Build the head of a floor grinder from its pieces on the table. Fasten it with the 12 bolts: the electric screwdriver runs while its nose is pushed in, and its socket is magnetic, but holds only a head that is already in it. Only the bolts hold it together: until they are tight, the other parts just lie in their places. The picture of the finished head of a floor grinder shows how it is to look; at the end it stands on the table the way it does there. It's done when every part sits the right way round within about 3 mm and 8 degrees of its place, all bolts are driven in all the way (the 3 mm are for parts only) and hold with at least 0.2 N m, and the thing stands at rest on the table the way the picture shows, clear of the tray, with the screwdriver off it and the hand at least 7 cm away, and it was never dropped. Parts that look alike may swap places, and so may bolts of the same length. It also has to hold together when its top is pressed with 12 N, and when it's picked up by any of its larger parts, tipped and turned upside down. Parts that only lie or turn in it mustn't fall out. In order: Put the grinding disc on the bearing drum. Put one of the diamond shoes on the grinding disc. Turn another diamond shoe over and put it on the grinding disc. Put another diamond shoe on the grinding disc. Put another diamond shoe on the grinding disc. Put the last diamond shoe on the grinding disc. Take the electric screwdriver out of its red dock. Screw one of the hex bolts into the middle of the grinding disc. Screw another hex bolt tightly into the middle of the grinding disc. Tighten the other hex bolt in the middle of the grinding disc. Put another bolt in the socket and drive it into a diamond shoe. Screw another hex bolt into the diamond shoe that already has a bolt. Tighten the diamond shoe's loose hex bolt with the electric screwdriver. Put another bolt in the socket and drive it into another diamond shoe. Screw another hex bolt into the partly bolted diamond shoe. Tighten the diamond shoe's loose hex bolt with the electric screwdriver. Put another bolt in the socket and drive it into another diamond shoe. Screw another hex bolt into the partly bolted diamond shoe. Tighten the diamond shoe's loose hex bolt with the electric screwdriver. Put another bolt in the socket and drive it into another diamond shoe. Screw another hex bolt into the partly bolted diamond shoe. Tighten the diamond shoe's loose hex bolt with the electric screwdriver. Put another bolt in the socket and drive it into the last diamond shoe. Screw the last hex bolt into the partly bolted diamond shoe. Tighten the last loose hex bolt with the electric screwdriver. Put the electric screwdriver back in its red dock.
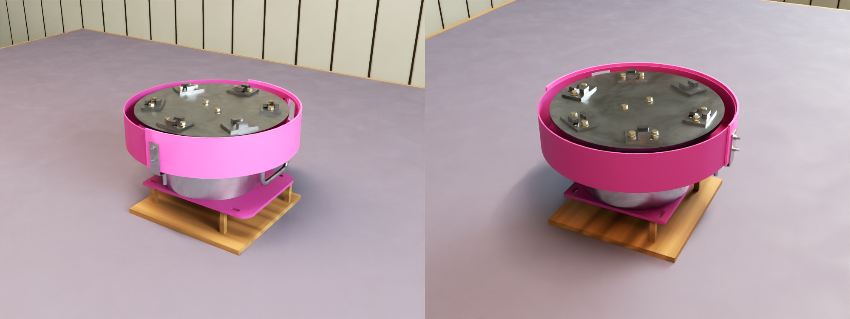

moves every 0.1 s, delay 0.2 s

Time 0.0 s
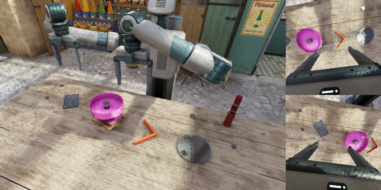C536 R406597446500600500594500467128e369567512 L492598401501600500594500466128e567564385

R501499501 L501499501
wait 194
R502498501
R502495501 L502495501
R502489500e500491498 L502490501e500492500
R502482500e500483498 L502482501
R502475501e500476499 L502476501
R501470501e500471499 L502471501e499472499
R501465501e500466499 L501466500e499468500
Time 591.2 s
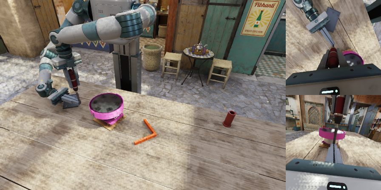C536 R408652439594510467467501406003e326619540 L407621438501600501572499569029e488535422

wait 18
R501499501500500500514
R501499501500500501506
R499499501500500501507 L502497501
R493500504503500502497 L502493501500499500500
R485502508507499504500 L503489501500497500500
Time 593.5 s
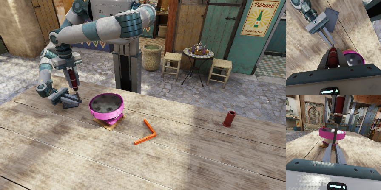C536 R408652439594510467467501406008e325619540 L407621438501600501573498569029e488535422

R478504514514499508497 L508481499500492501500e508487500
R474506519520499512500 L514475498500485501500
R476506524527500516500 L523469496500475500500
R479507528533501519500 L531467495500466500500
R483507530536502521500 L538469498500461500500
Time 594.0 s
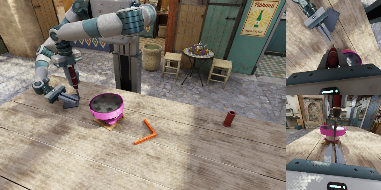C536 R401653442593521470467511406011e318612541 L409617438501600501567499574029e491531422

R484508531537504523497e472440475 L544474501500458500500
R484507531537505525509 L550481506500457500500e547482503
R483507532537507526504 L554488510500457500500
R482506532536508527500 L552496513500461500500
R481505532535510528497 L546502514501467500500
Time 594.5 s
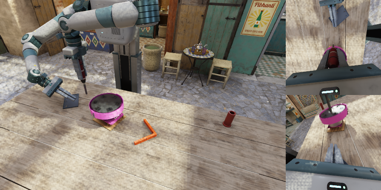C536 R394657454581557487456544422007e305589535 L424606437500600501520499598029e507523422

R481504532533511529500 L533508511501476499500
R480503532532511531506 L521510507501485499500
R480502532531512532500 L511510504500492499500
R480501532530512533500e519474455 L505508502
R481500532528513534500 L502505502
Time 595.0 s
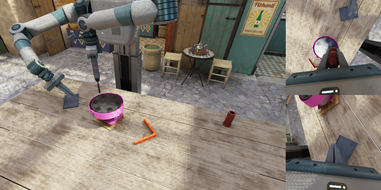C536 R387659467554583512428553455006e303572523 L441607441500600501476499597029e522521423

R481500531526513535500
R483502528523512533500
R485505524519510530500
R490510518515508525500
R494513513511506519500
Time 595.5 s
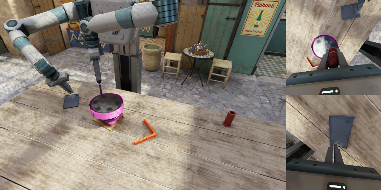C536 R378661481515589543403522490006e313564503 L442609441500600501473499596029e522522423

R497514508507504513500
R498511505504502508500
R499507502
hold
hold
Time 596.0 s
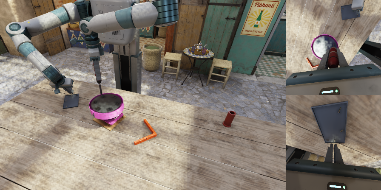C536 R375665485500584554400501499006e319566497 L442609441500600501473499596029e522522423

hold
R501499501
hold
hold
hold
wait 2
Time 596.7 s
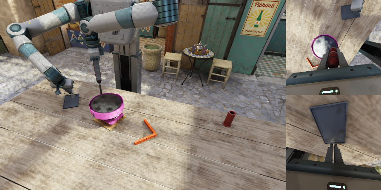C536 R375666485499584554400499498006e320567496 L442609441500600501473499596029e522522423

hold
hold
hold
hold
hold
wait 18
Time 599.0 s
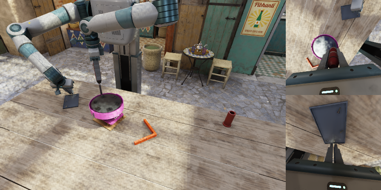C536 R375666485499584554400499498006e320567496 L442609441500600501473499596029e522522423

hold
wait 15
R500500501500499500500
R500501501500497500500 L500500500
R500503501500494500500 L500502500
R500504501500490500500 L500503500
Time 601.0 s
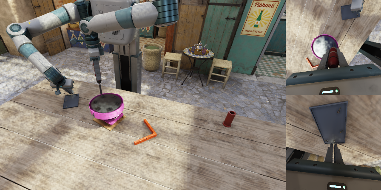C536 R375666485498584554400499498006e320567496 L442609441500600501473499596029e522522423

R499505500500489500500 L501503501
R499506501500491500500 L501502501
R500506501 L501502502
R500505501
R500503500 L500501502
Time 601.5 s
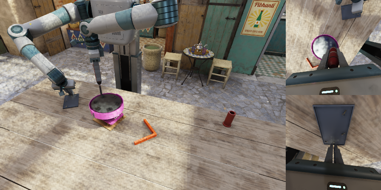C536 R375668485492584554401500486006e322568494 L442611441500600501473499596029e522523423

R501501498 L500501501
R502500496498500500500
R502500493495500499500
R501500493490500498500e492492505
R501501493483500497500
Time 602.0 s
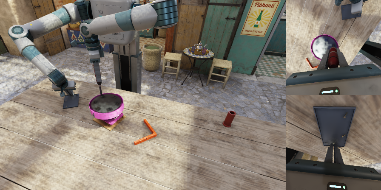C536 R375670484492584553401500485006e323569493 L442612441500600501473499596029e522524423

R501501494478500497500
R501501495476500496500
R502500496479500496500
R502500498486500497500
R501500499492500498500
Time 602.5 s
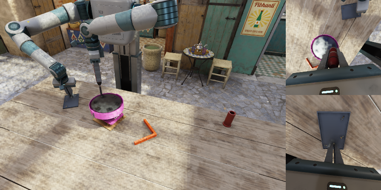C536 R375671481495595530401499485006e317565499 L442612441500600501473499596029e522524423

hold
R500499501499500500504 L501499501
R501499502
R501499502500500500500
R500500502
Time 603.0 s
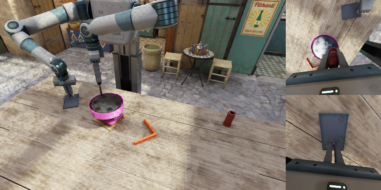C536 R375671480497598521401500485009e313565503 L442612441500600501473499596029e522524422

R500501501
R500502501
hold
hold
hold
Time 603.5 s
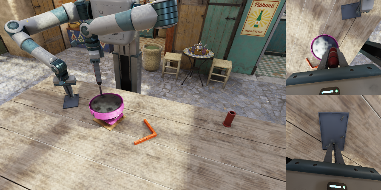C536 R375671480497598521401500485009e313565504 L442612441500600501473499596029e522524422

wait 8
L500499501
R501500501 L500500501
R501499501 L500501501
L501501501
L501501500
R501499501500500500497
hold
hold
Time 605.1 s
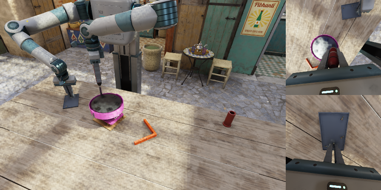C536 R375671480497598521401500485009e313565504 L442613441500600501473499596029e522525422

L501499501
L501499502
L500499502
hold
L499499501
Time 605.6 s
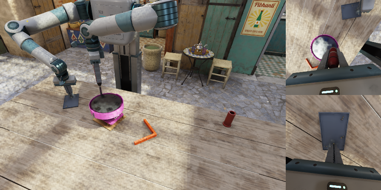C536 R376671481497598521401500485003e313565504 L442613441500600501473499596029e522525422

L500499500
hold
L501500500500500501500
L501500501
hold
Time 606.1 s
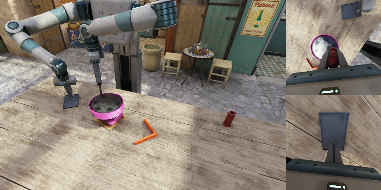C536 R376671481497598521401500485003e313565504 L442613441501600501473499596029e521525422

hold
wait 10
R500498500
R500495500499500499500 L500501501
R501490499499499498500
R504485498497497495500 L501502501e499500500
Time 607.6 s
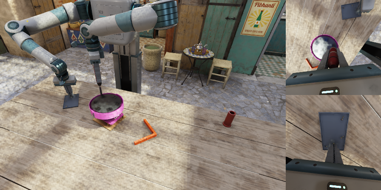C536 R376671481497598521401500485003e313565504 L442613441500600501473499596029e522525422

R507481495495494490500 L501502501
R511478489492490483500 L501502501
R515478483489487478500 L500502501
R520479479486484473500 L500503501
R523479476482482470500e478501538
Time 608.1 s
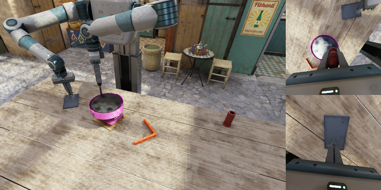C536 R377666479505599516403509479003e309562508 L442613441500600501473499596029e522525422

R524479474479481469500 L500503501
R524479473477482469500
R524479472475483470500 L501503501
R523480471474484471500
R522483470472486472500
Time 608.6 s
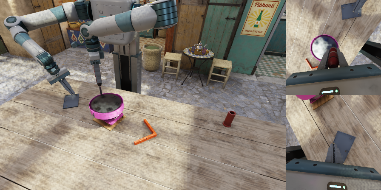C536 R386657469542591498421536450003e300563523 L442614441501600501473499596029e522525422

R521487469471487473500
R520491467470489474500
R519495466469490474500
R519496465468492475500
R519497466468494475500 L500503500
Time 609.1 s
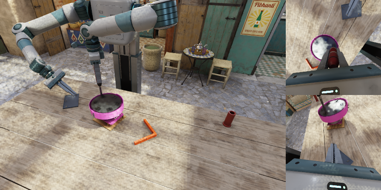C536 R395651457575563481450536421003e300577535 L442614441500600501473499596029e522525422

R519498469470497477500
R519500474473498480500
R519502480479500485500
R518504487484500489500 L501502501
R515505492490501493500
